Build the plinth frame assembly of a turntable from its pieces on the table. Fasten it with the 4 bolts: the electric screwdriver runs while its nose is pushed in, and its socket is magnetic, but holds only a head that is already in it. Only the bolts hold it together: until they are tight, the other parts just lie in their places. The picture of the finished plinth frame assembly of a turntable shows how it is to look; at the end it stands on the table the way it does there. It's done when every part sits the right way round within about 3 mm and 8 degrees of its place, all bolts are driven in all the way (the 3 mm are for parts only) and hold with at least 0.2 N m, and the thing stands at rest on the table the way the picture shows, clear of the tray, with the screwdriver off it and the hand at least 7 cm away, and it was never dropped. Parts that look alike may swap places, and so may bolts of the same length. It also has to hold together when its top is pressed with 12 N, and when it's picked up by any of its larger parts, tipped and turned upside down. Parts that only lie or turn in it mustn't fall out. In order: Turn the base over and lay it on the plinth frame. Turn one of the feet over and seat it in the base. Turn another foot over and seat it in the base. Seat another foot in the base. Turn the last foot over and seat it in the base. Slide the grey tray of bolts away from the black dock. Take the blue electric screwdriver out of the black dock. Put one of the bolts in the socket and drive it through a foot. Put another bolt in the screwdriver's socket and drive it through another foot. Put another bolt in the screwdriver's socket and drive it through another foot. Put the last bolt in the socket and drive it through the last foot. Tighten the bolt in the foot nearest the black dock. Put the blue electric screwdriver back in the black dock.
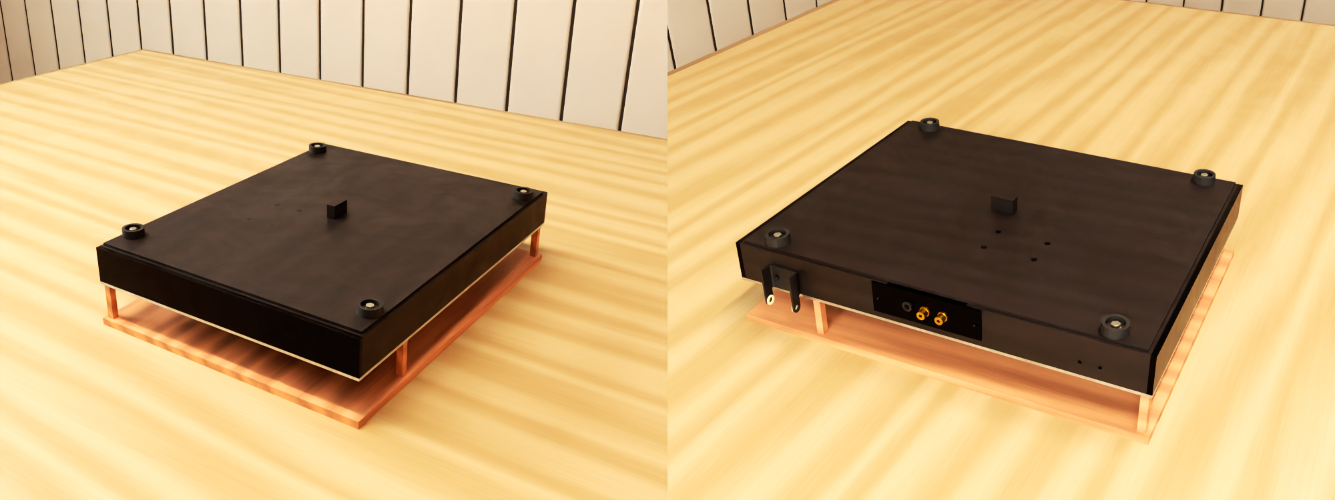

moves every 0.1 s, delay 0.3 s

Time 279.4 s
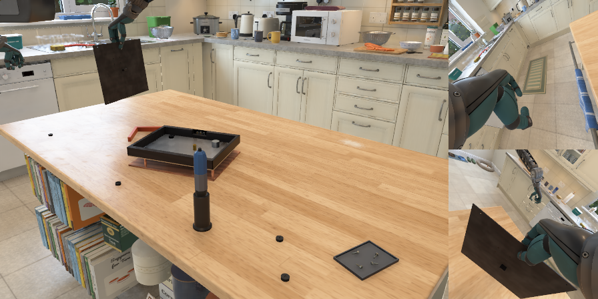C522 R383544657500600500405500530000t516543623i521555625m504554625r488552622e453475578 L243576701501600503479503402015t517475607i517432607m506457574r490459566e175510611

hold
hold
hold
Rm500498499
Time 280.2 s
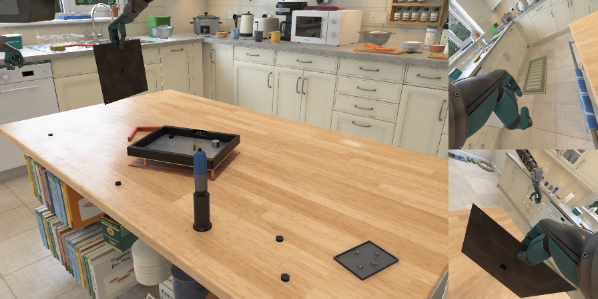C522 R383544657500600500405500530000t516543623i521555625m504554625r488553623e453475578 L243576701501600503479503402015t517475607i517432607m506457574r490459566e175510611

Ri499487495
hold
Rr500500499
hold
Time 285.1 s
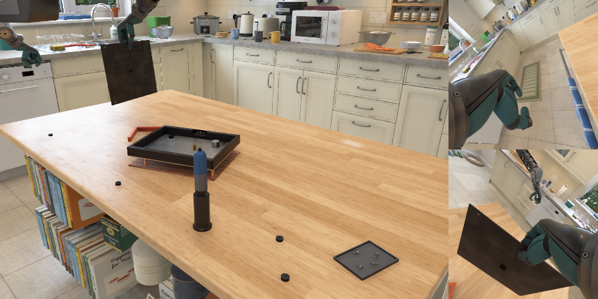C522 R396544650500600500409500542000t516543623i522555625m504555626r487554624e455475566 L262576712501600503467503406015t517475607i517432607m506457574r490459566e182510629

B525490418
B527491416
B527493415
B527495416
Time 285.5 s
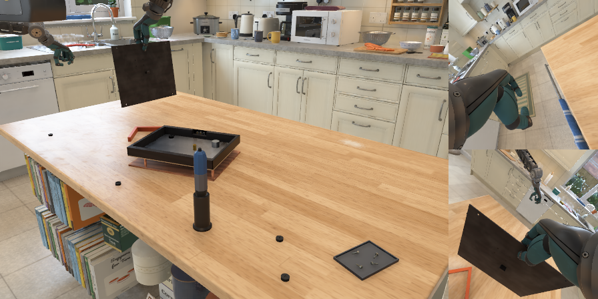C522 R414544639500600500420500561000t516543623i522555625m504555626r487554624e454475545 L297576727502600503448504415015t517475607i517432607m506457574r490459566e200510661

B526496420
B525498425
B522500431
B519501439
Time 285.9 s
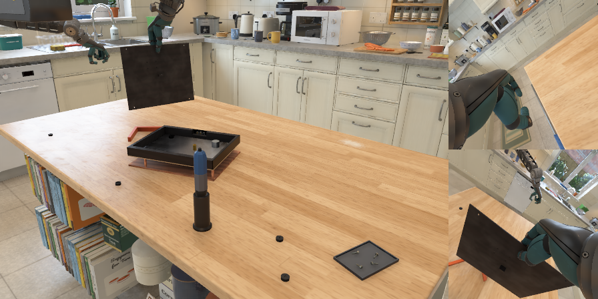C522 R430544623500600500437500578000t516543623i522555625m504555626r487554624e447475522 L338576737502600502429504430015t517475607i517432607m506457574r490459566e228510695

B516501448
B513501458
Rm500497498 B510502468
B506502480
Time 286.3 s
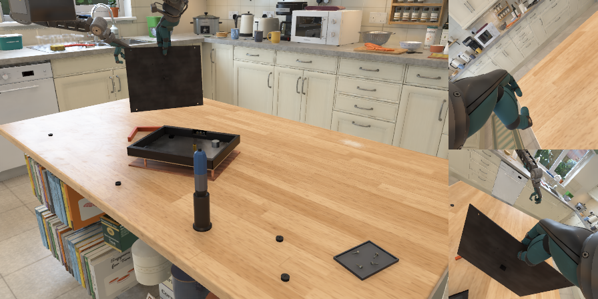C522 R439544609500600500453500588000t516543623i522555625m504555626r487554624e435475506 L369576739503600502417503444015t517475607i517432607m506457574r490459566e255510720

hold
Rm500498499r500498499
hold
hold
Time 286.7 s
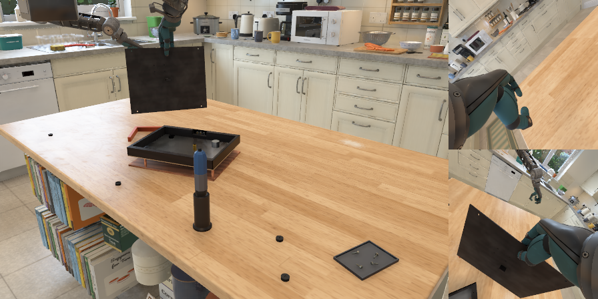C522 R441544604500600500460500592000t516543623i522555625m504555625r487554624e428475500 L382576738503600502413504451015t517475607i517432607m506457574r490459566e269510730

hold
hold
hold
hold
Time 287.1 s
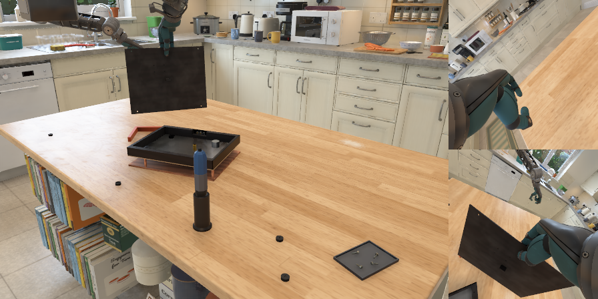C522 R441544604500600500460500592000t516543623i522555625m504555625r487554623e428475500 L382576738503600502413504451015t517475607i517432607m506457574r490459566e269510730

hold
hold
hold
hold
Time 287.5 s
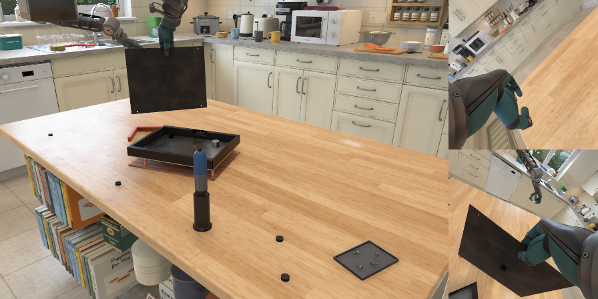C522 R441544604500600500460500592000t516543623i522555625m504555625r487554623e428475500 L382576738503600502413504451015t517475607i517432607m506457574r490459566e269510730

hold
hold
hold
hold
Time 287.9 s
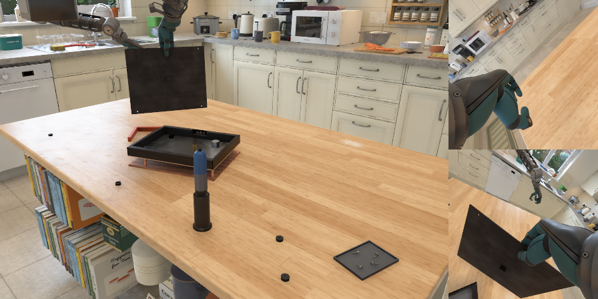C522 R441544604500600500460500592000t516543623i522555625m504555625r487554623e428475500 L382576738503600502413504451015t517475607i517432607m506457574r490459566e269510730

hold
hold
hold
Rr500497499
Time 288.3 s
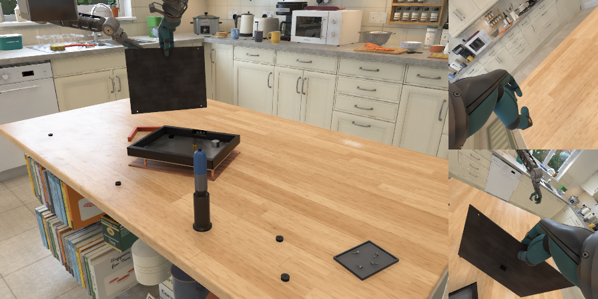C522 R441544604500600500460500592000t516543623i522555625m504555625r487554623e428475500 L382576738503600502413504451015t517475607i517432607m506457574r490459566e269510730

hold
hold
Rr501498499
hold
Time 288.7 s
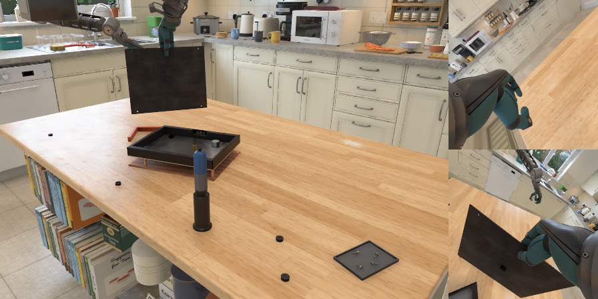C522 R441544604500600500460500592000t516543623i522555625m504555625r487554623e428475500 L382576738503600502413504451015t517475607i517432607m506457574r490459566e269510730

hold
hold
hold
hold
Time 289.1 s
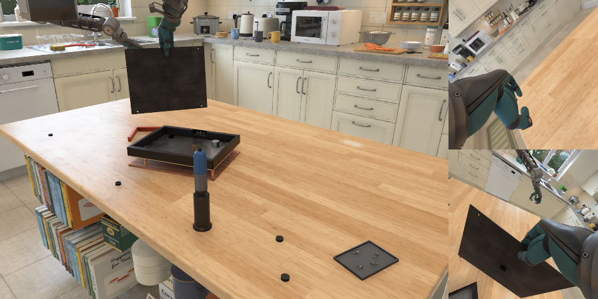C522 R441544604500600500460500592000t516543623i522555625m504555625r487554623e428475500 L382576738503600502413504451015t517475607i517432607m506457574r490459566e269510730

hold
hold
hold
hold
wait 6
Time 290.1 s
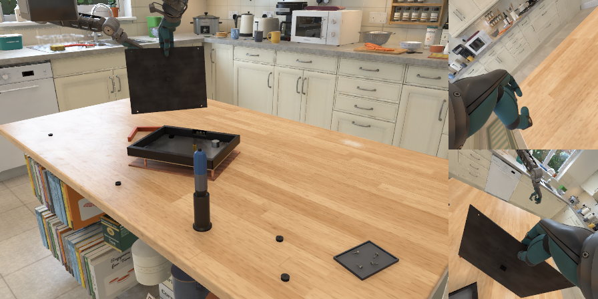C522 R441544604500600500460500592000t516543623i522555625m504555625r487554623e428475500 L382576738503600502413504451015t517475607i517432607m506457574r490459566e269510730

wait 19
Re499505499
hold
hold
hold
L500500500
